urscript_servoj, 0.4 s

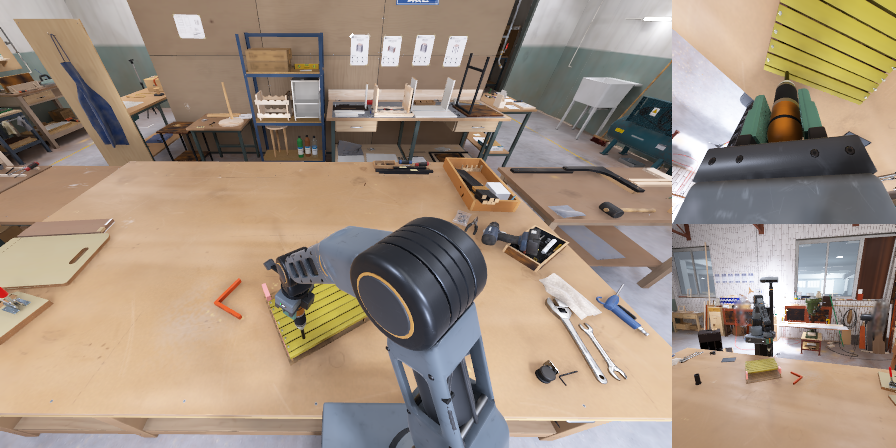R joints -40 21 116 6 35 155, 384 283 1022, 8 14 -99, 87 -49 0, 35. Torso joints 583. Base. Camera 25 168 1620, 76 1 -65, 1 -100 0
servoj([-0.6921, 0.3587, 2.0263, 0.1026, 0.6051, 2.7000])
rq_move(161)
set_torso([0.583])
set_base([0.000, 0.000, 0.0000])

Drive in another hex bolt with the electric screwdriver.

servoj([-0.7877, 0.3852, 2.0018, 0.1078, 0.5970, 2.7142])
rq_move(189)
